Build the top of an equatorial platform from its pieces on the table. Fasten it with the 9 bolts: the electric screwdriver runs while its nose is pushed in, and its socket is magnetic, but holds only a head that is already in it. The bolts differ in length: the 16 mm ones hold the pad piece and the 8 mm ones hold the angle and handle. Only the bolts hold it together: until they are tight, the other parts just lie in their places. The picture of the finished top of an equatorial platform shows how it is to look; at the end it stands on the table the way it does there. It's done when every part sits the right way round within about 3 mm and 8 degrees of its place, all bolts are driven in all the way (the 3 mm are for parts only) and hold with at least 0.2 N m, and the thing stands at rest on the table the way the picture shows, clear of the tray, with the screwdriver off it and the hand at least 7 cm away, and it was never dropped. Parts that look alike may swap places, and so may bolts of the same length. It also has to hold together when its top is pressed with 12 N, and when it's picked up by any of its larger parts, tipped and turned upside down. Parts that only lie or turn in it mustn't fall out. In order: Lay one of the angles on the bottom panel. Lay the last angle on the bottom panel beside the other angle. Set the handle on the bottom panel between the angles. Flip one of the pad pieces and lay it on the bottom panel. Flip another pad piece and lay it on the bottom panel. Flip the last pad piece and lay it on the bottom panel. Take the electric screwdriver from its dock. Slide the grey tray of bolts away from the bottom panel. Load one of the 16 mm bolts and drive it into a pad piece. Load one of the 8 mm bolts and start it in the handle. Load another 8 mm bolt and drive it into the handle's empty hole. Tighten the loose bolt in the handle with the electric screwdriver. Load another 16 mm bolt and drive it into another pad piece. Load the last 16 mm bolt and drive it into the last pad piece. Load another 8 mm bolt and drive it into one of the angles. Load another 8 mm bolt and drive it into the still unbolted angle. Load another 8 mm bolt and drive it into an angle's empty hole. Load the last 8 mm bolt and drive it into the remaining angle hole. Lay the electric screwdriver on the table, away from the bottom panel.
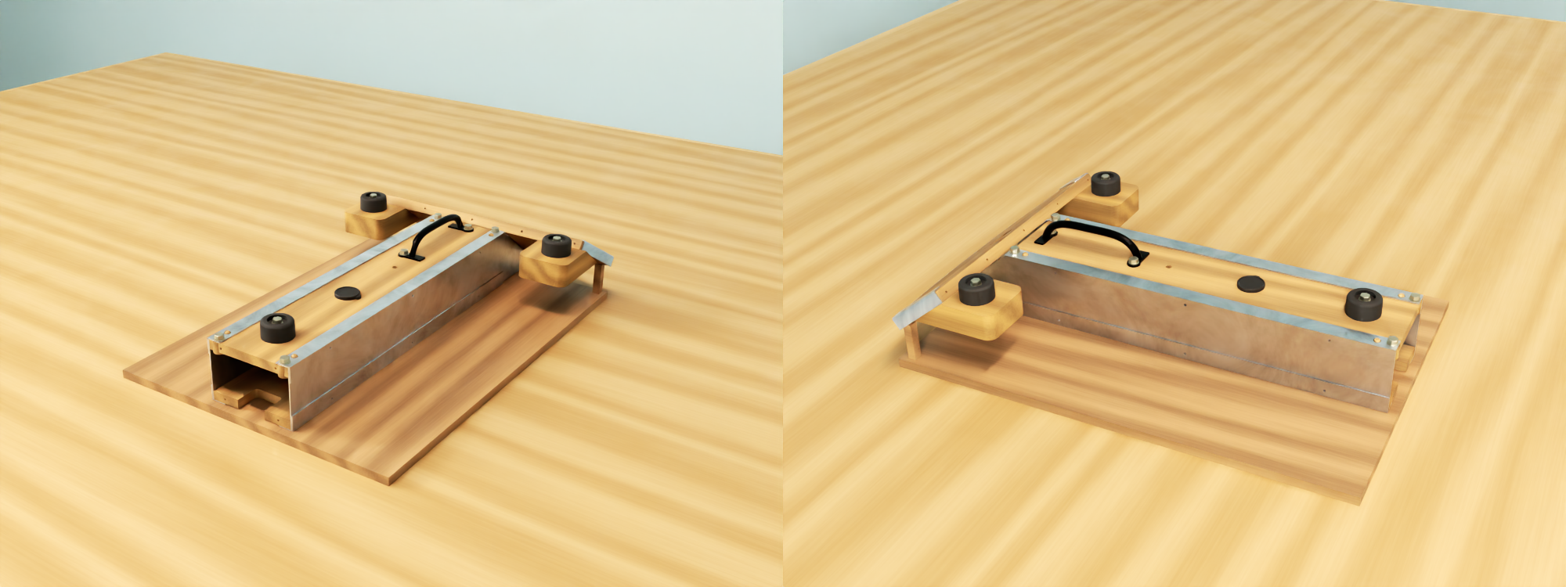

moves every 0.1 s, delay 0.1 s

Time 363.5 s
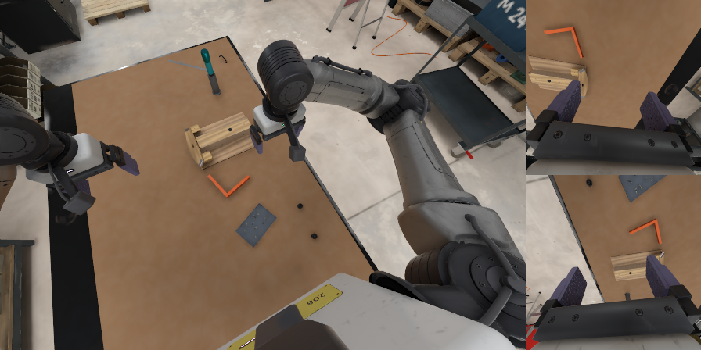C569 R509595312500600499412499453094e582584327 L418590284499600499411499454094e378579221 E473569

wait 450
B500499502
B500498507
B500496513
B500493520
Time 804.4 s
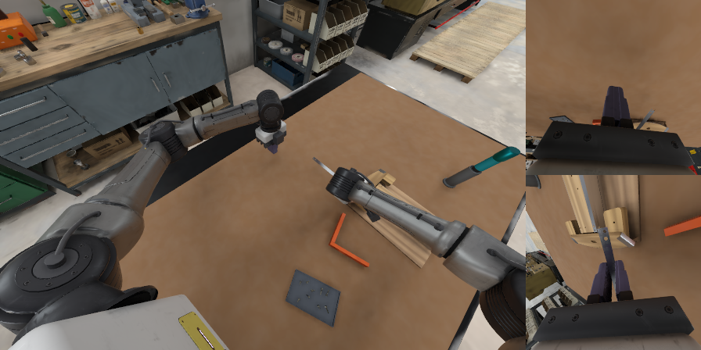C560 R582640310555580526439559448010e593570236 L509632349510599491578498562000e430601334 E540560

R531496467499505508500 L473494462503500503500
R530496467499504508500 L474494464503500503500
R530497464499504507500 L474495464503500503500
R533497462499505507500 L475496464502500504500
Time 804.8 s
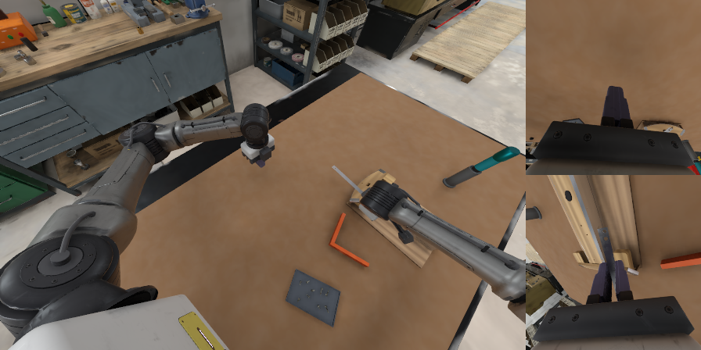C560 R596638295547586521429551451010e606568219 L497630333506600496578498562000e417600332 E540560

R534496463499505508500e520494457 L478497468502500503500
R534494465499505508500 L482497474502500502500e488499499
R533495466499505508500e514495458 L487498483501500502500
R532498464499506508500 L492500490e496503501
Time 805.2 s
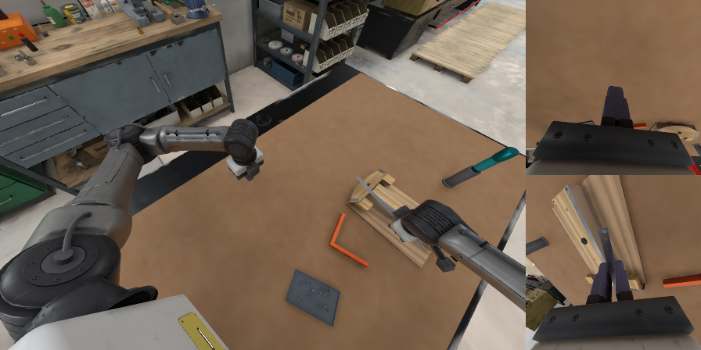C560 R609637280537591517420541456010e615567200 L486630320502600500578498563000e408599330 E540560

R532495464499506507500e509496460 L496500495
R531496463498505507500 Le500503501
R532493465499505507500e504494463 L500499500
R531497465498505507500
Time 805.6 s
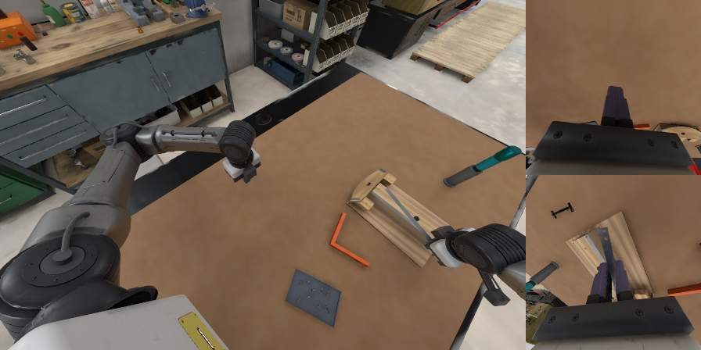C560 R624633263528595513413531463010e619564181 L486628319501600500578499562000e408597331 E540560

R531494464498505507500
R532498461497505507500
R532498462498506507500
R531496463498506507500e498499474
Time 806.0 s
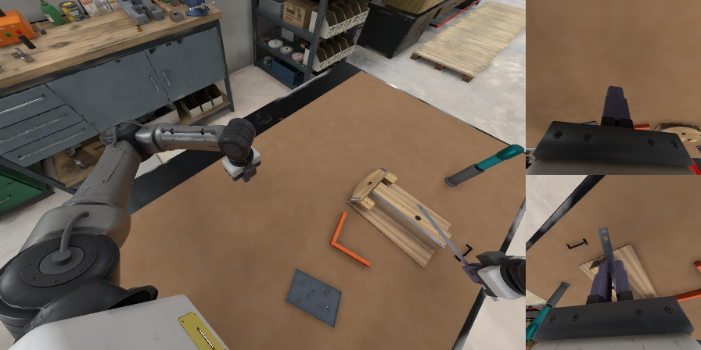C560 R634630249519598508408520467010e617563168 L481626318501600500577499563000e403597330 E540560

R531495464497505507500
R531494464497505507500
R529495466498505507500
R526496468498505506500
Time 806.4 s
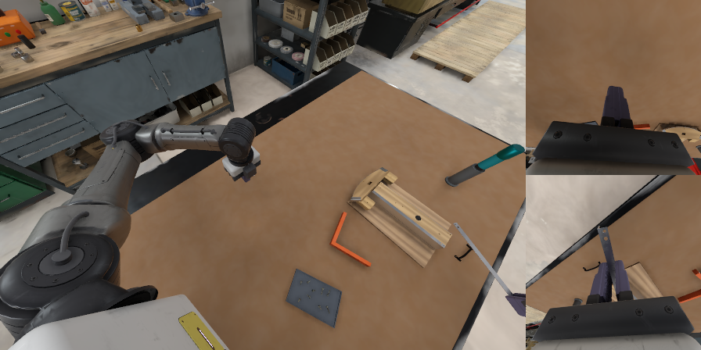C560 R648628233508600504404509475010e616564158 L481626318501600500577499563000e403597330 E540560

R523496472497505505500e499498492
R520496476497504504500 Le500498499
R516497483499502503500e499498497
R510499488499501502500
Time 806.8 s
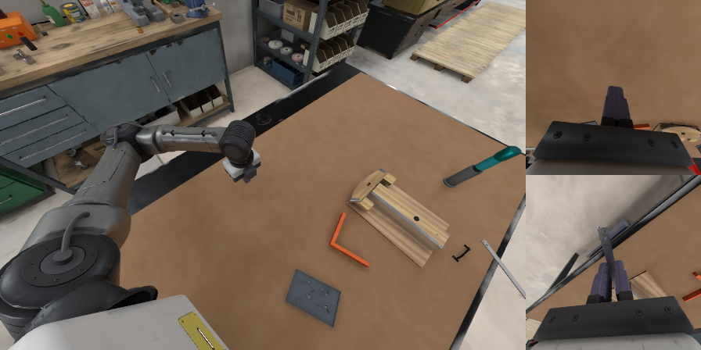C560 R662627219501600500402500482010e618565151 L487628319501600500578499562000e408597331 E540560

R505497495
hold
hold
hold
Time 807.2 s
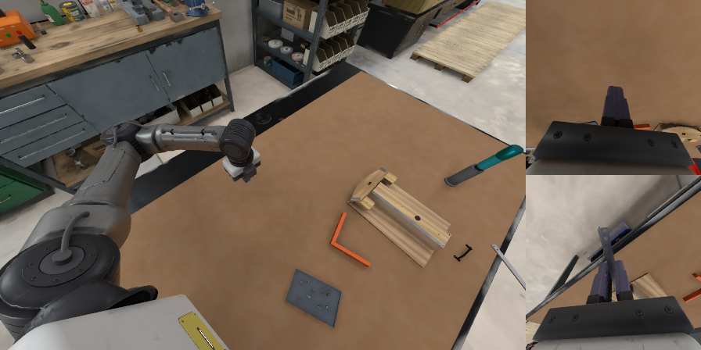C560 R660626220499600499402499481010e616564153 L481627318501600500577499563000e403598330 E540560

hold
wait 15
B500499503
B499495513
B498490527
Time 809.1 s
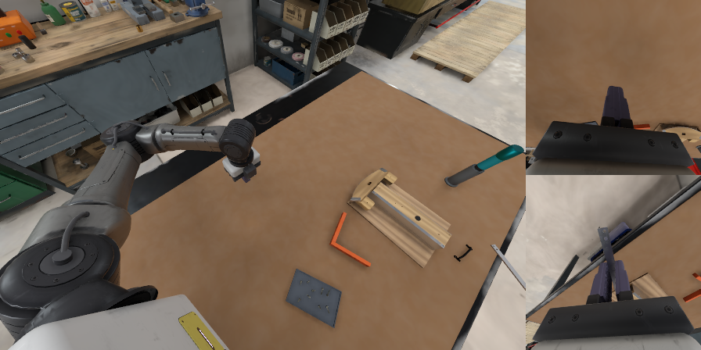C560 R660626220500600499402499481010e616564153 L481627318501600500577499563000e403598329 E540560

B497484542
B496480553
B494477562
B492475568
